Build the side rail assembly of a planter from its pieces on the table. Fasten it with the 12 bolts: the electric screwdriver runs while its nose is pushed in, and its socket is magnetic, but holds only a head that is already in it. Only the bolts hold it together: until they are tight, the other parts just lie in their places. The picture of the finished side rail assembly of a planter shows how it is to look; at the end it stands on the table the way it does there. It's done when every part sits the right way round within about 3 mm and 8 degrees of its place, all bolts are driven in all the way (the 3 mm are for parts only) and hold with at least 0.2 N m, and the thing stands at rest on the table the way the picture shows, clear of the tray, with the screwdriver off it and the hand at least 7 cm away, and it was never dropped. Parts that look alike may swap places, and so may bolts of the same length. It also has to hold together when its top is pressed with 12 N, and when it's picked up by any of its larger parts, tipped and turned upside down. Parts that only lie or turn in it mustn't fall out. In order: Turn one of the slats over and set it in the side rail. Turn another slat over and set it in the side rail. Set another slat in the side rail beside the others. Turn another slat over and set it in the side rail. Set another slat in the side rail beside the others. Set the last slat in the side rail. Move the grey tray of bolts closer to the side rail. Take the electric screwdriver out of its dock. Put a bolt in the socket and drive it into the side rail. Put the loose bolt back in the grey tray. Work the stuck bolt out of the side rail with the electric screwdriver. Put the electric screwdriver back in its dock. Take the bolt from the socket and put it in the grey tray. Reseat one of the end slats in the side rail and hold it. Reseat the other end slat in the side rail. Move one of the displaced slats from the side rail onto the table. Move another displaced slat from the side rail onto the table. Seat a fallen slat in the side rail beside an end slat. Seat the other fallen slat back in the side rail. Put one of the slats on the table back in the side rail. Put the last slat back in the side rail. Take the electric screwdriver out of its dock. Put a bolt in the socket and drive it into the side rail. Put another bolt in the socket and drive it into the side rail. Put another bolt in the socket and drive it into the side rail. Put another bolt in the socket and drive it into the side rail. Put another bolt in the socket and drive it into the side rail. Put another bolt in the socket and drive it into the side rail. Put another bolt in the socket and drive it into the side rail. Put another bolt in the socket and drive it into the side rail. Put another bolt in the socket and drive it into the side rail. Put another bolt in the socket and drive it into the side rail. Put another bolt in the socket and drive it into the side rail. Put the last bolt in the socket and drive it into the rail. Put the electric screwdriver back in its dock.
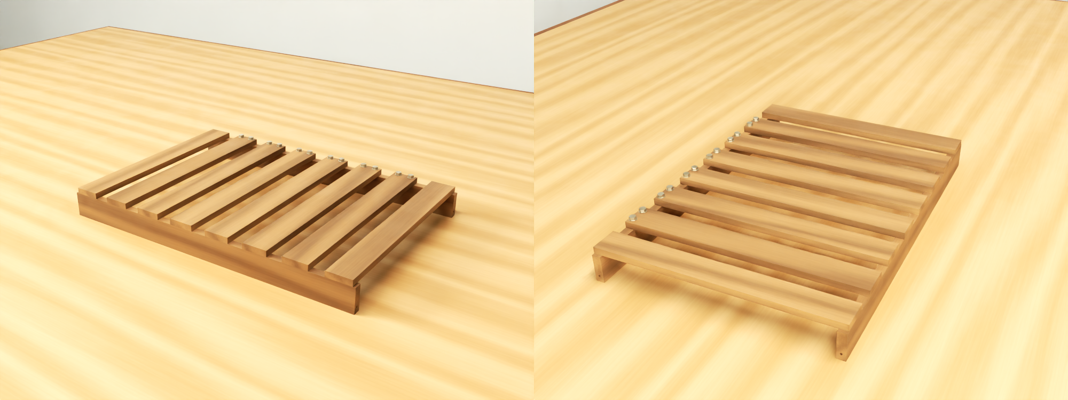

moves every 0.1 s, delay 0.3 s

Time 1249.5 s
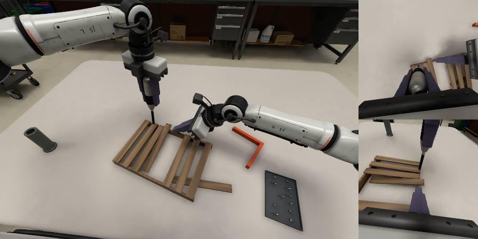C548 R496619340436572529542501591000e598562277 L473590350500600504586502450036e414525303 E506548

L499496500496500490500
hold
L502496499497500493500
L504497499498500496500
L504497498500500500500
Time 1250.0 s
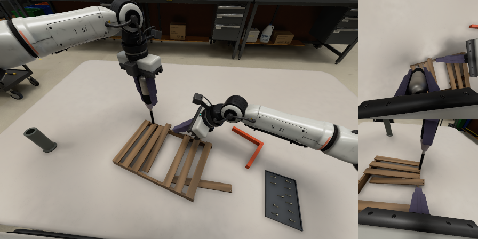C548 R495620340436571529542501591000e598563277 L471590350506600501586496450036e411527302 E506548

L504496498502500503500
L503496499502500505500
L502496499502500506500
L501496500503500505500
L500497500502500503500
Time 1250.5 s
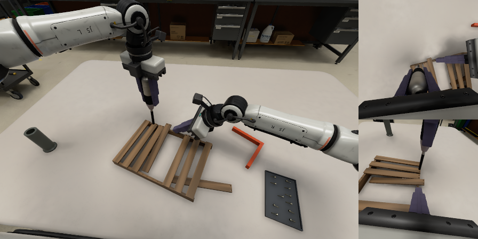C548 R495620340436572529542501591000e598563277 L473590350501600503586501450036e412526302 E506548

L499497500500500500500
L498497500499501497500
L498496500497501493500
L499496501496500491500
L500496500495500490500
